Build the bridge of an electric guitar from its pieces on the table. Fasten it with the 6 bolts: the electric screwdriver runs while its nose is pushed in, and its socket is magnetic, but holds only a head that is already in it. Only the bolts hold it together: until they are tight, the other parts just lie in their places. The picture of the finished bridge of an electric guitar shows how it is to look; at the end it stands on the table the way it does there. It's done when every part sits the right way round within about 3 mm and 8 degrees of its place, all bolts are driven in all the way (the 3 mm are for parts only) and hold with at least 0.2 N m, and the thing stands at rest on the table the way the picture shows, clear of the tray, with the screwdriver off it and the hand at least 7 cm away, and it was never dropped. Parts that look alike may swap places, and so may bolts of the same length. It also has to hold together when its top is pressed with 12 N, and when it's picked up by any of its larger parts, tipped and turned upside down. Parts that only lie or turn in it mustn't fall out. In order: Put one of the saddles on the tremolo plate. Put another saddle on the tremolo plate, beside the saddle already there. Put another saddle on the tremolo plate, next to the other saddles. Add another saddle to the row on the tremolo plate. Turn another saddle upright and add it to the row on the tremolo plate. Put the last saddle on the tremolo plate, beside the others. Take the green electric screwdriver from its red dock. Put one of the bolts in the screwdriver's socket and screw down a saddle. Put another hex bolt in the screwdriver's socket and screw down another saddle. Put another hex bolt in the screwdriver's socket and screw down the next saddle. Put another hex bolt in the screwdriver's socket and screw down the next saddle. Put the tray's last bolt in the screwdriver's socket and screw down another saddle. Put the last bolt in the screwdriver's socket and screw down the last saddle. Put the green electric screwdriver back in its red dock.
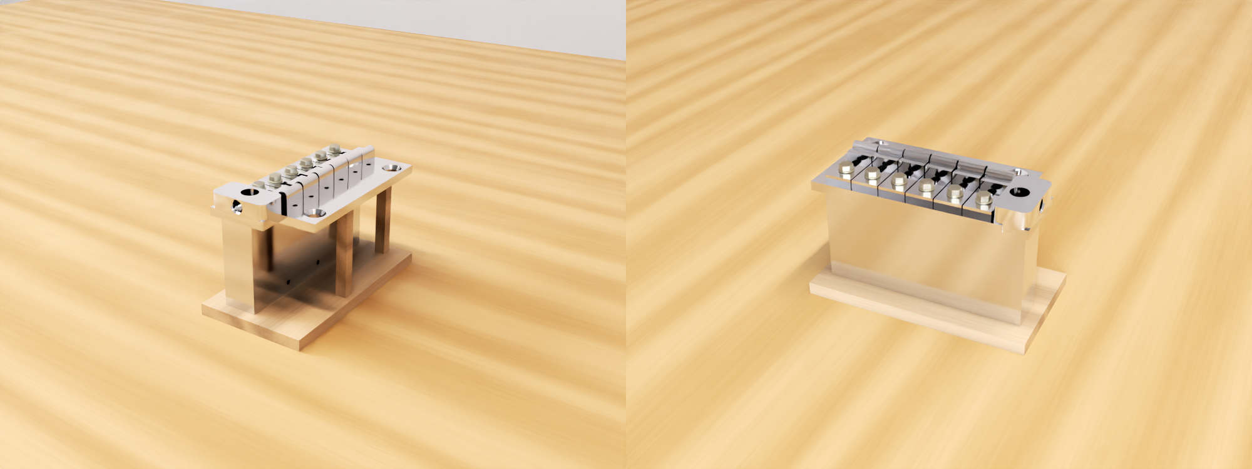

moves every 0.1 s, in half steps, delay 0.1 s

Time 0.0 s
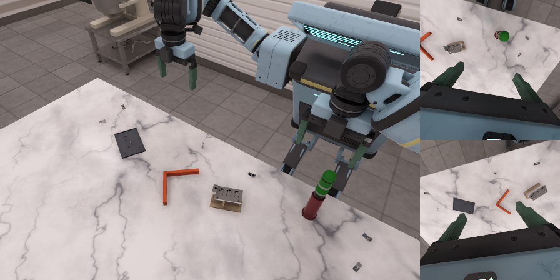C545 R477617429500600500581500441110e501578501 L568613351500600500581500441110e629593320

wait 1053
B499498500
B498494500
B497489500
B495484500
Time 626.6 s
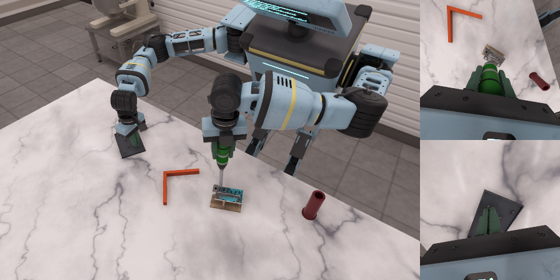C545 R428695436500600500451500413002e448628509 L511643375500600501599500511035e588597369

L498502504
L498504504
L499506506
L499506506
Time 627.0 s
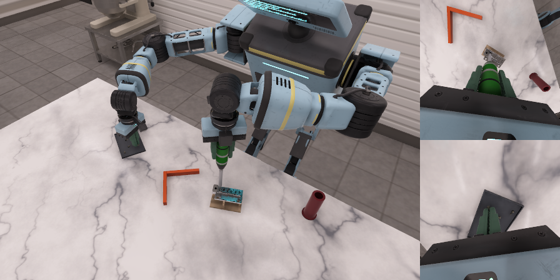C545 R428695436500600500451500413002e448628509 L511644375500600501599500511035e588598369

L500504503
L501502502
L500502500
L500504500
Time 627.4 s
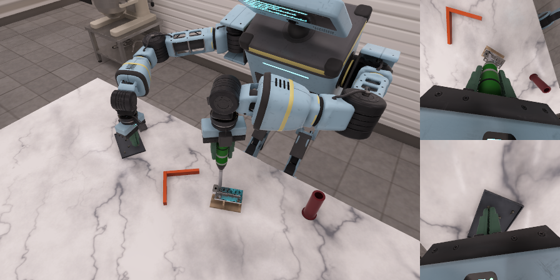C545 R428695436500600500451500413002e448628509 L511645376500600501599500511035e588598369

L500504500
L500504500
L500502500
L500504500
L500506500
L500498500
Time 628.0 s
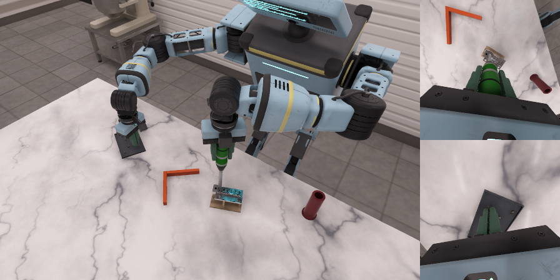C545 R429695436500600500451500413002e448628509 L511646376500600501599500511035e587599369

hold
hold
hold
hold
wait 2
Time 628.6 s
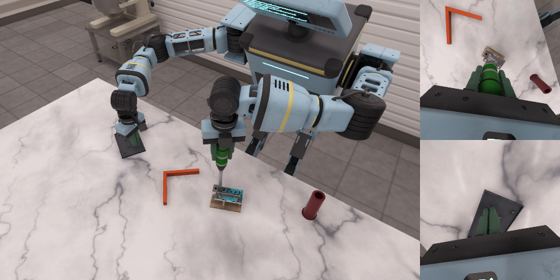C545 R428695436500600500451500413002e448628509 L511646376500600501599500511035e587599369

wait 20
L499498498
hold
L499496498
hold
L502498499
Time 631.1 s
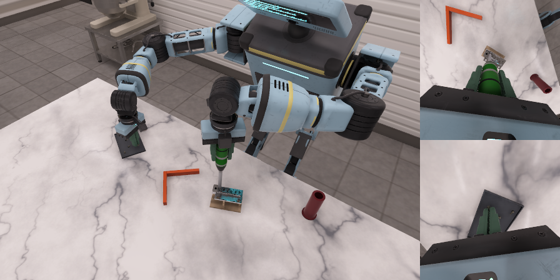C545 R428695436500600500451500413002e448628509 L511646376500600501599500511035e587599369

L503500500
L503502500
hold
L500502500
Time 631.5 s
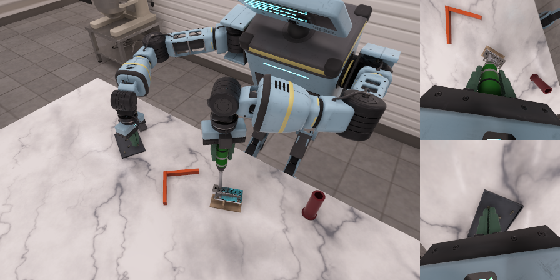C545 R428695436500600500451500413002e448628509 L511646376500600501599500511035e588599369

L501502502
L501502502
L500502500
hold
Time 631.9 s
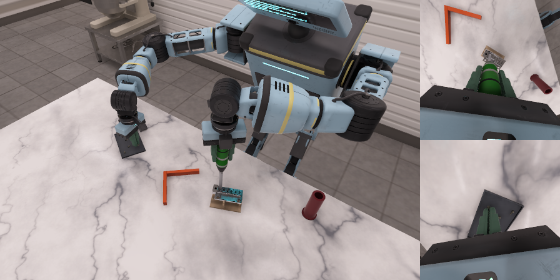C545 R428695436500600500451500413002e448628509 L511647376500600501599500511035e588600369

L498502501
L500498500
L500498500
hold
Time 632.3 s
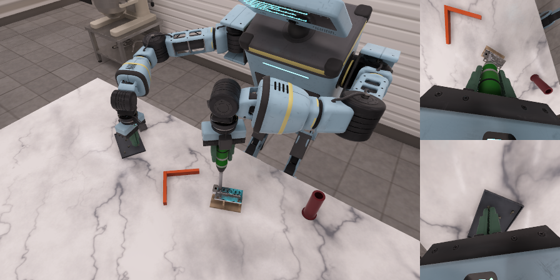C545 R428695436500600500451500413002e448628509 L511647376500600501599500511035e588600369

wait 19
L500496500
L498494501
L500494503
L501496502
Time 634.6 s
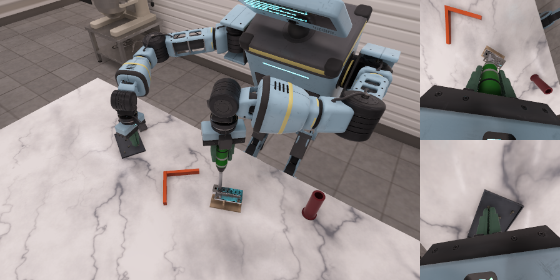C545 R428695436500600500451500413002e448628509 L511647376500600501599500511035e588600369

L502498499
L502502499
hold
L500502500
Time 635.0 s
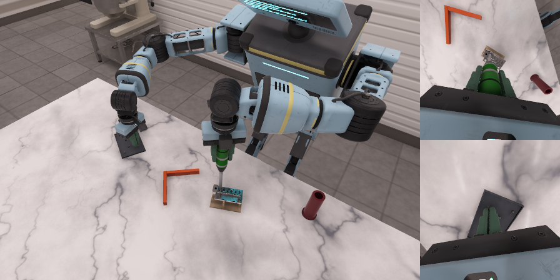C545 R428695436500600500451500413002e448628509 L511647376500600501599500511035e588600369

L500502500
L500504500
L500498500
hold
hold
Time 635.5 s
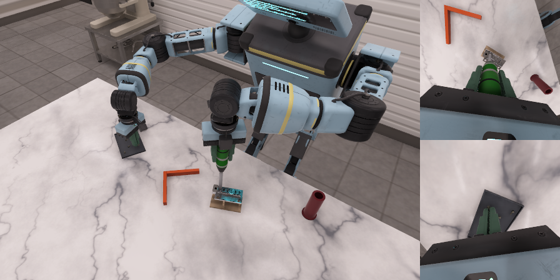C545 R428695436500600500451500413002e448628509 L511647376500600501599500511035e588600369

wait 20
L500496503
L500494503
L500494503
hold
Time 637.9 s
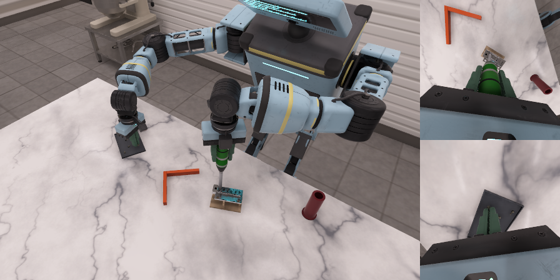C545 R428695436500600500451500413002e448628509 L511647376500600501599500511035e588600369

hold
L500502500
L500504500
L500504500
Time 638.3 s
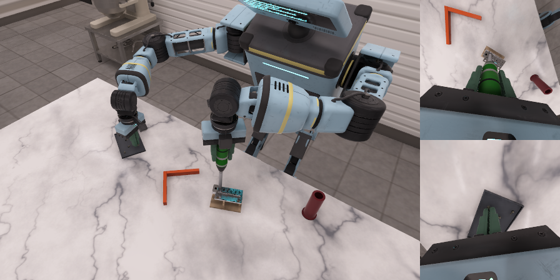C545 R428695436500600500451500413002e448628509 L511647376500600501599500511035e588600369

L500498500
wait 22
L499496498
hold
hold
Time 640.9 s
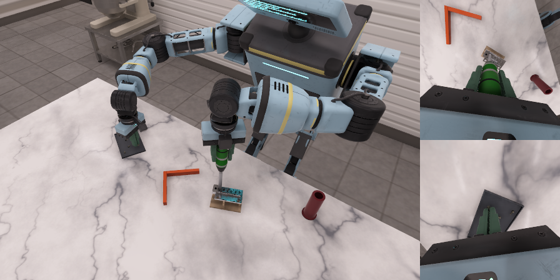C545 R428695436500600500451500413002e448628509 L511647376500600501599500511035e588600369

hold
L501500502
L500502500
L500504500
L500498500
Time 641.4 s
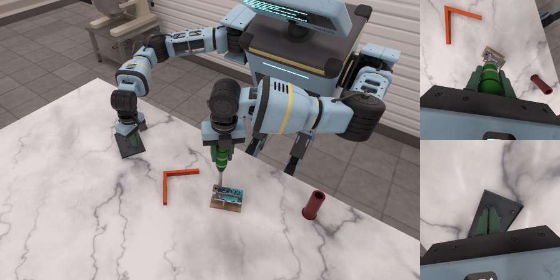C545 R428695436500600500451500413002e448628509 L511648376500600501599500511035e588600369

hold
hold
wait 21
L498494501
hold
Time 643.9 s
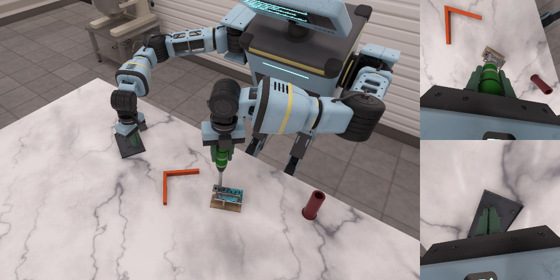C545 R428695436500600500451500413002e448628509 L511648376500600501599500511035e588600369

L500496500
hold
L500500500
L500502500
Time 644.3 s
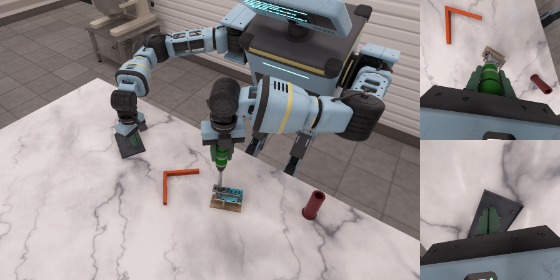C545 R428695436500600500451500413002e448628509 L511647376500600501599500511035e587600369

L498502501
L500502500
L500498500
hold
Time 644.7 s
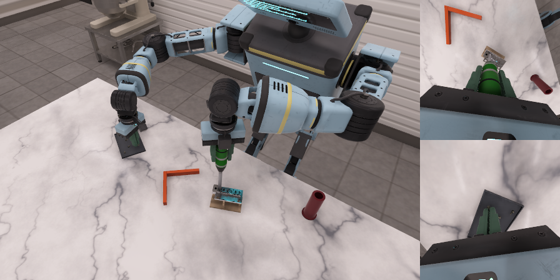C545 R428695436500600500451500413002e448628509 L511647376500600501599500511035e587600369

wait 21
L500496500
hold
L500494500
L500496500
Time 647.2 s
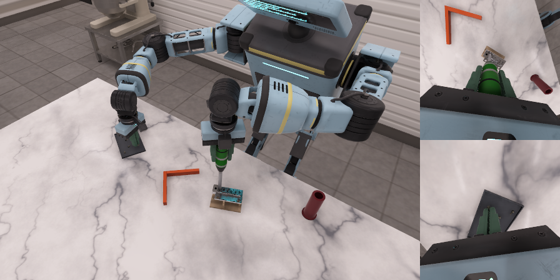C545 R428695436500600500451500413002e448628509 L511647376500600501599500511035e587600369

L500498500
L500502500
L500502500
L500502500
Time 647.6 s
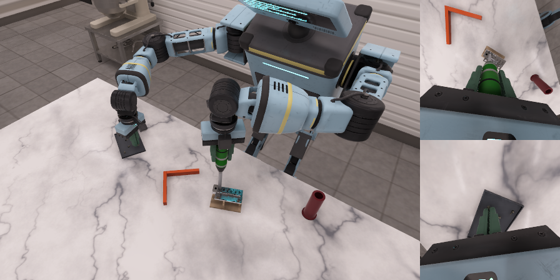C545 R428695436500600500451500413002e448628509 L511647376500600501599500511035e587600369

L500498500
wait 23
L501496502
L503496500
hold
hold
L501500502
